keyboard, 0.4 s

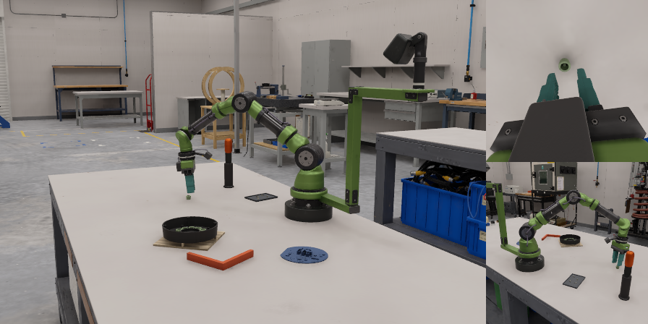R -212 469 2044, 9 100 0, -2 0 100, 33. Camera 513, 0 17 98, 100 0 0

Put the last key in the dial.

> a1 f9 s3 k1 e9 l5
